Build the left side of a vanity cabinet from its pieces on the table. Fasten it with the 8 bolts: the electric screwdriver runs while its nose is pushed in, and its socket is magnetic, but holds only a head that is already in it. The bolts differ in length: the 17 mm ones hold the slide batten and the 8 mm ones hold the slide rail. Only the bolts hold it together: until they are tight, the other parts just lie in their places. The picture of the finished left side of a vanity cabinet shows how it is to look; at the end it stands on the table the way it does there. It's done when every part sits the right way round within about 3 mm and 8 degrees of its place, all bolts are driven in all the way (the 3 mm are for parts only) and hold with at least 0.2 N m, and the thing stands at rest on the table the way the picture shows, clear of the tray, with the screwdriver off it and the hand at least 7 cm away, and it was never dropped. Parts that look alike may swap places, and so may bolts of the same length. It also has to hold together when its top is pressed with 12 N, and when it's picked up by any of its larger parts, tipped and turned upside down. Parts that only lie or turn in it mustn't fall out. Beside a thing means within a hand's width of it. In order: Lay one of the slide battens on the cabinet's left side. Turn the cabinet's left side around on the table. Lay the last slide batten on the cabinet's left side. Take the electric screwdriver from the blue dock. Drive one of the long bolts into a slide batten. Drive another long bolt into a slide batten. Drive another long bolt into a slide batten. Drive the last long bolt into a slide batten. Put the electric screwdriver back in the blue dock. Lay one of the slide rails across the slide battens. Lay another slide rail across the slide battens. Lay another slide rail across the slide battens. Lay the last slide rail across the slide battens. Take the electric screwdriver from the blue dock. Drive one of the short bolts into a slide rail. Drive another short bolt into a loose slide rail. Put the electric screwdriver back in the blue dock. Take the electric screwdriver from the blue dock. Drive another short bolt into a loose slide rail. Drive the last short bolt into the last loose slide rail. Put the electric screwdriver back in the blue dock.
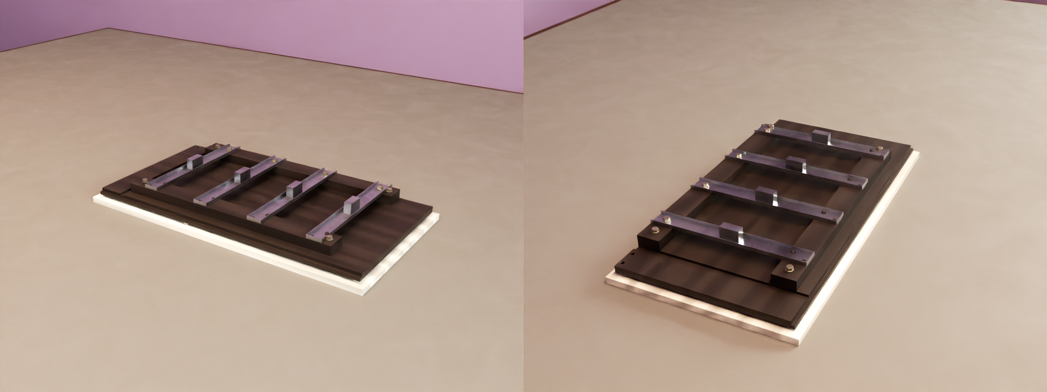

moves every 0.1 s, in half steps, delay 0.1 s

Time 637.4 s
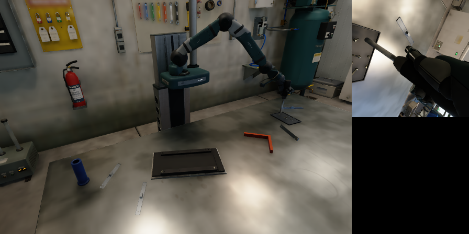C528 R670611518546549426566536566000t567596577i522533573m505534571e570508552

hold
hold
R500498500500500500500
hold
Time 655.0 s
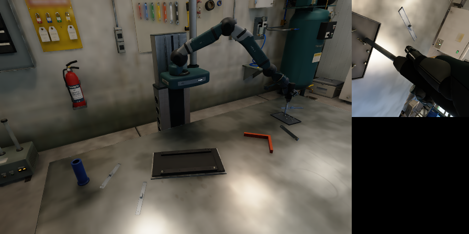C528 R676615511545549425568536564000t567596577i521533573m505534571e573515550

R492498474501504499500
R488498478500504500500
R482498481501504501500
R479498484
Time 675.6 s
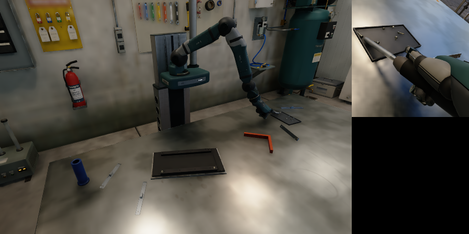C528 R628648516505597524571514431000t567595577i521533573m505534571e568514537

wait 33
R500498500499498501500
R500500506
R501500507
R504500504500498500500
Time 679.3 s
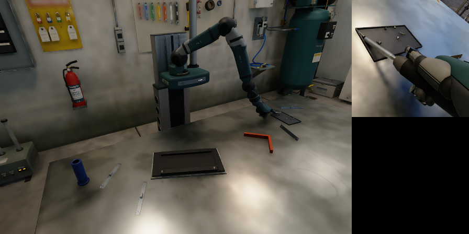C528 R629648517505597524571514431000t567596577i521533573m505534571e568514538

R507500502
R507500502
R507498502
R507498502
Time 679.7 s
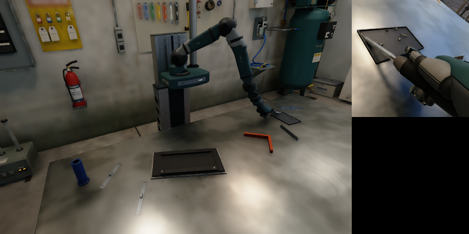C528 R630648517505597524572514432000t567596577i521533573m505534571e569515538

R507500502499496501500
R507500502
R506500503
R503500503
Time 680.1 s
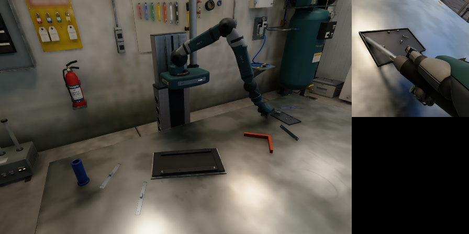C528 R632648518504597524572514432000t567596577i521533573m505534572e570515539

R503500503
R506500503
R508500500497494500500
R509500497493492498500
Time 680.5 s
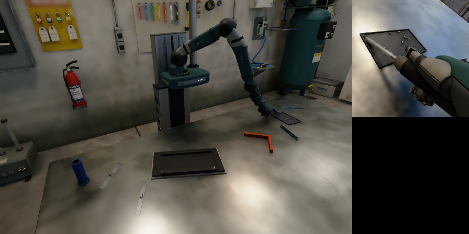C528 R633648518505597523573512433000t567596577i521533573m505534571e570516539

R509502492489488494500
R508506488482486489500
R508506485479484487500
R509504486478484485500
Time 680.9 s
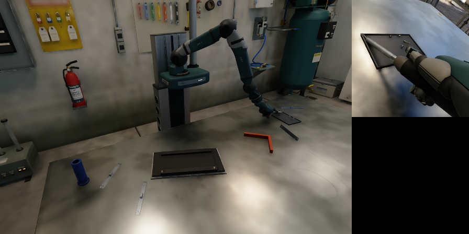C528 R635649515512598513579499439000t567596577i521533573m505534571e571517538

R510502488476484486500
R509500489476484486500
R509500489476486486500
R507500490475486485500
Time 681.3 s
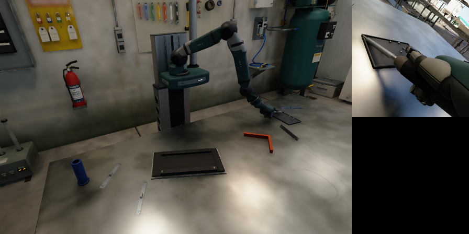C528 R637649512521598501583483447000t566596577i521533573m505533571e572520537

R509500492474486486500
R507498493475486488500
R507496493475488488500
R507496493475488488500
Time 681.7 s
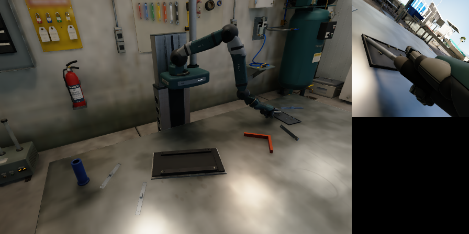C528 R639648509532593485584465459000t566596577i521533573m505533571e573524536

R507494496474490486500
R506494497474490486500
R504496499478492491500
R503496500486494494500
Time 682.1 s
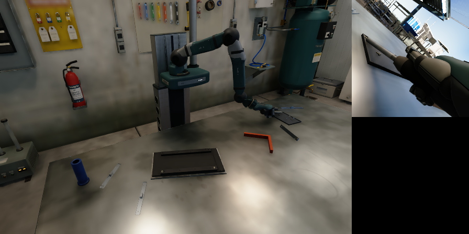C528 R640647508541588474583453470000t566596577i521533573m505533571e575528535

R500500503496498501500
R498502504507502507500
R497504506515504510500
R496504507517506512500
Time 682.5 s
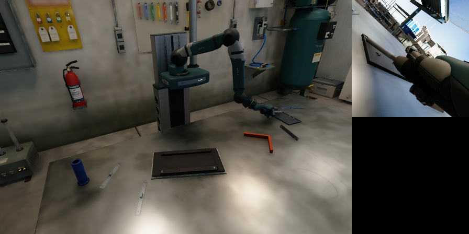C528 R639648509538590479583457465000t566596577i521533574m505534572e574527536

R496504507517506512500
R496504507515506513500
R497502506516506515500
R496502507516506515500
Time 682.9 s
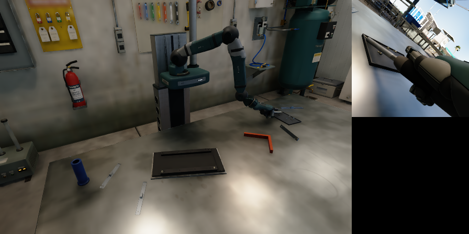C528 R638649510531594487584466458000t566596577i521533574m505534572e573524536

R496502507515506513500
R494502505515508513500
R494500505516508515500
R494500505516508515500
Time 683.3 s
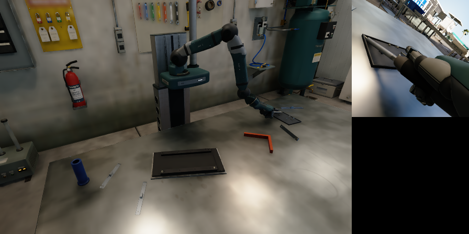C528 R637649512522597499583480448000t566596577i521533574m505534572e572521537

R493500507515508513500
R493498507514508515500
R494498508514508515500
R494498508514508515500
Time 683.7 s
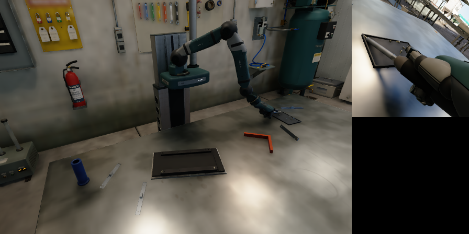C528 R635649514515598509581493441000t566596577i521533574m505534572e571519538

R491498505511506512500
R489500500505504509500
R486500494
R482498492500500503500
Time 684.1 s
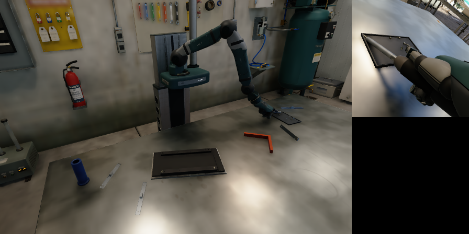C528 R633649515512598513579499438000t567596577i521533574m505534572e570517538

R479498489493498498500
R478500485485494492500
R484500485485492492500
hold
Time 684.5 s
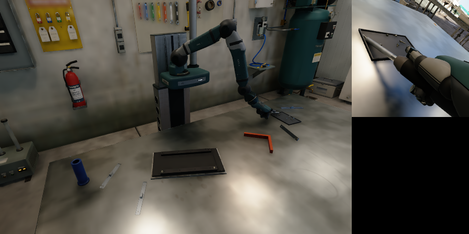C528 R630649512516598507580491441000t567596577i521533574m505534572e570517536

R497500497497498500500
hold
hold
hold
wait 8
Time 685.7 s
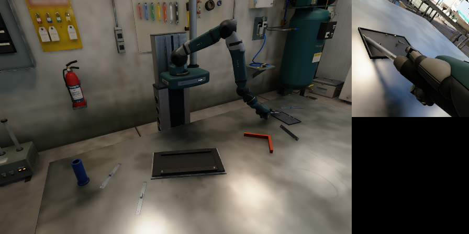C528 R630649512517598506580490441000t567596577i521533573m505534572e570518536

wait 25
R500496497499498501500i500502498m500501498
R505482490490490504500i500501497m500501497
R512464481480480508500i500501495m500501495
R524444473470468512500m500501494
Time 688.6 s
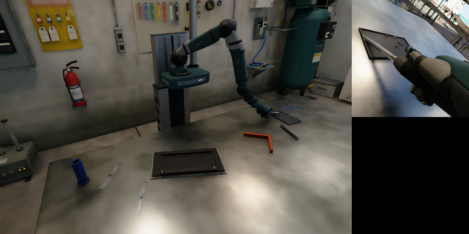C528 R631646510514599500584488447000t567596577i521533574m505534573e568515536

R534428471461458514500
R542420477457452515500i501501489m500503488
R549418482456452514500
R551420485457452513500
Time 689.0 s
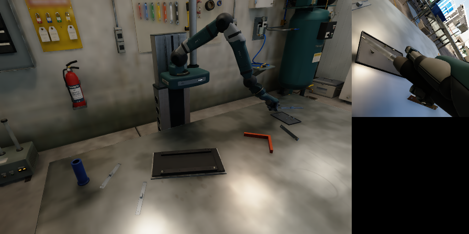C528 R640628503508595471598488486000t567596577i522533573m505533571e564507539

R549424485457454513500i500501491
R521436467464468511500
R486452442473482509500
R459466424481496506500
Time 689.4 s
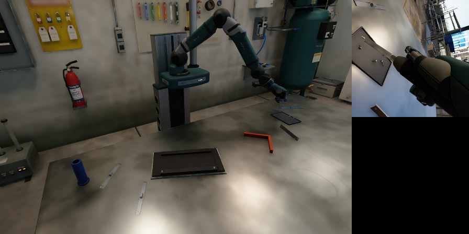C528 R642616493508586450600496508000t567596577i521533573m505533571e560502540

R445478417487504504500
R438482419488508505500
R432482421490508507500
R429480427490508507500
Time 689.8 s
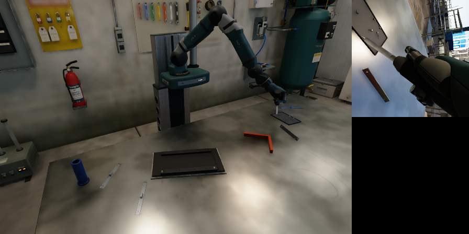C528 R631613478503583444600499505000t567596577i521533573m505533571e554499535

R427482431490508507500
R426484432490508507500
R425484431490508507500
R419484433490508507500
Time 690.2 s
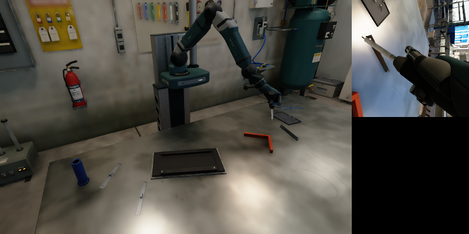C528 R615610464496578438600504499000t567596577i521533573m505533571e547496530

R414482438490508507500
R413482445491508508500
R413482450490506510500
R411486454490506510500
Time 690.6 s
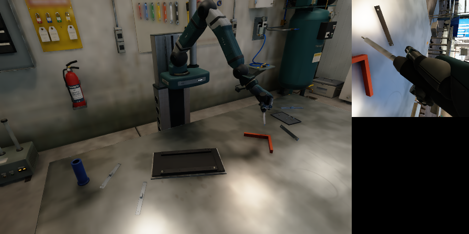C528 R598606453489573432599509494000t567596577i521533573m505533571e539493528

R410488456490508510500
R408488457493508510500
R407488461493508510500
R408484466491506511500
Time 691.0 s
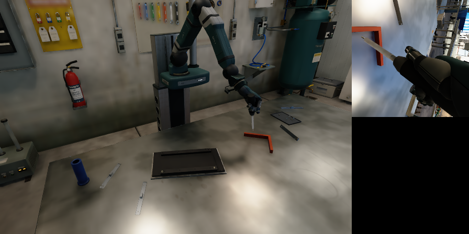C528 R579603444481567428598516488000t567596577i521533573m505533571e531490526

R405482468492506512500
R403482470492508512500
R403484473492508512500
R404484480492508512500
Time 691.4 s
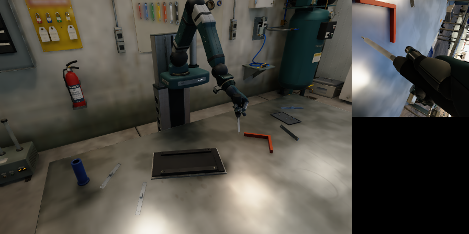C528 R559600438472560425596523482000t567596577i521532573m505533571e524487526

R404484488492508512500
R403488492492508512500
R404490494494506514500
R405494498495506515500
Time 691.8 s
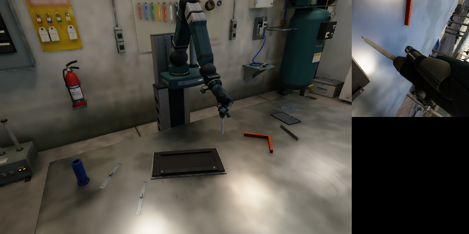C528 R540597436463553424592531476000t567596577i521532573m505533571e517485528

R408498504495508513500
R432512506497506508500
R465528503
R486524500500500503500
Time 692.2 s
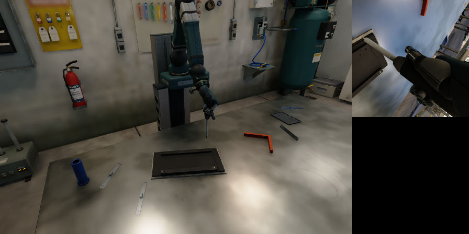C528 R526601437457548424589536472000t567596577i521532573m505533571e513485526

R494510500
hold
hold
hold
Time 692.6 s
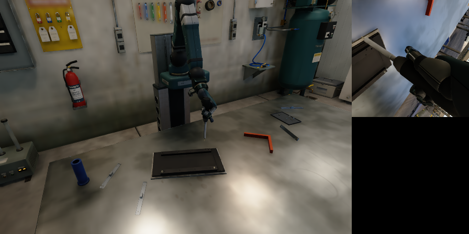C528 R525601437456547423589537472000t567596577i521532573m505533571e513485525

hold
R501498501501500499500
hold
hold
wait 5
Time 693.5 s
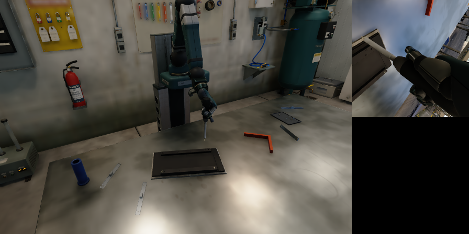C528 R525601437456548424589537472000t567596577i521532573m505533571e513485525

hold
hold
hold
hold
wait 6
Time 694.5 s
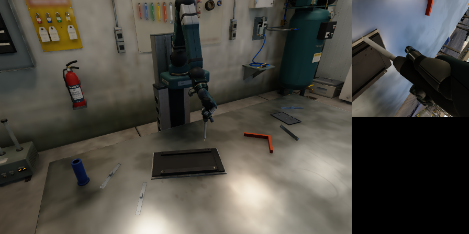C528 R525601437456548424589537472000t567596577i521532573m505533571e513485525

hold
hold
hold
hold
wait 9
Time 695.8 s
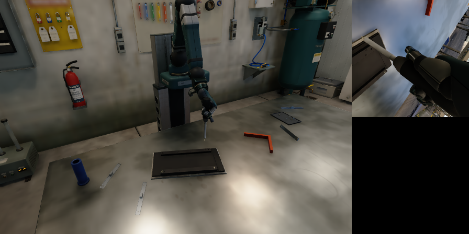C528 R525601437456548424589537472000t567596577i521532573m505533571e513485525

R502500496
R502502482501502499500
R501504463
R503504448500504497500
R506506442500504497500
